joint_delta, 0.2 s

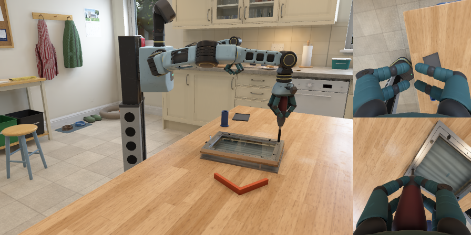R joints 108 44 -120 53 -70 83 -4, 592 -413 182, 3 -1 -100, -99 -14 -3, 7, tips 19 -12 129, 19 12 129, -19 11 129, -19 -11 129. L joints 97 57 -84 86 93 -102 170, 517 326 242, 0 0 -100, 77 -64 0, 8, tips 19 12 109, 19 -12 109, -19 -12 109, -19 12 109. Torso joints 645. Base. Camera 198 -1501 485, -4 96 -28, 100 3 -1

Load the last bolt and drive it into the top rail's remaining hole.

R496506499511497491505493t499510496i503481490m503483492r503520489 L500501500501500500500501t500500499i500499500m500500500r500500500 B500500500
